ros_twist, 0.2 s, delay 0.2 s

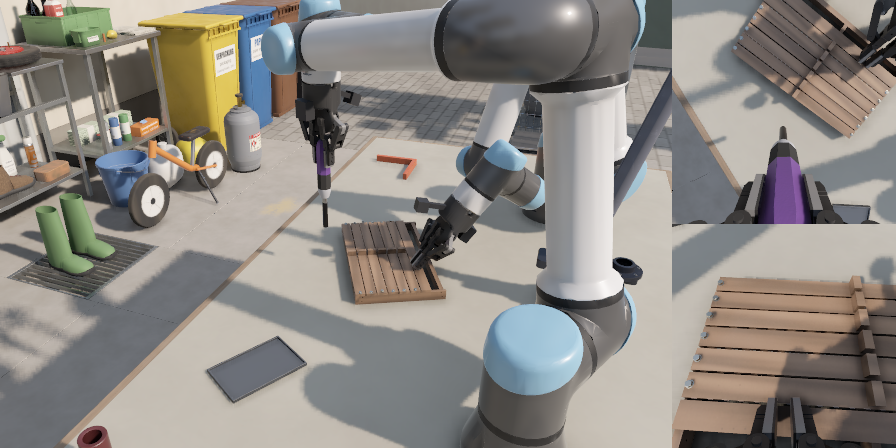R 306 9 812, 52 30 -80, 50 -86 1, 10. L 513 48 1039, 0 0 -100, -89 45 0, 27. Camera 72 1046 1454, 34 -82 -47, -93 -38 -2

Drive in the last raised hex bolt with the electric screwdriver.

right_twist: {linear: {x: 0.000, y: 0.000, z: 0.000}, angular: {x: 0.00, y: 0.00, z: 0.00}}
right_gripper: {position: 0.010}
left_twist: {linear: {x: -0.017, y: -0.228, z: -0.038}, angular: {x: 0.03, y: -0.03, z: 0.20}}
left_gripper: {position: 0.017}
